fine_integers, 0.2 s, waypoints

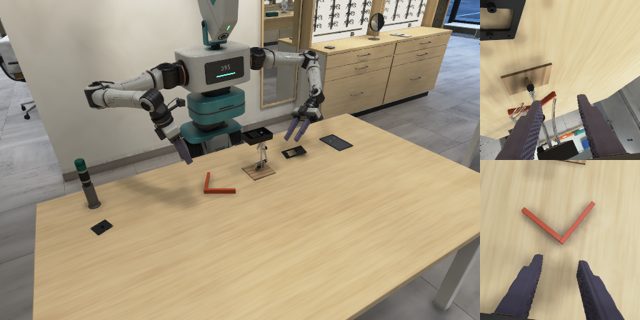R 399 -343 190, 3 33 -94, 100 -8 0, 47. L 433 163 126, 26 -82 -50, 96 15 25, 47. Base. Camera 1342 -708 784, -71 46 -53, 56 83 -3
39925,-34286,19049,-21227,-19613,-3675,4666,43293,16267,12639,15080,15350,-5779,4748,0,0,0

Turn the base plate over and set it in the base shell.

39935,-34267,19017,-21226,-19607,-3661,4666,41735,17847,10311,16156,15342,-5664,4748,7,2,0
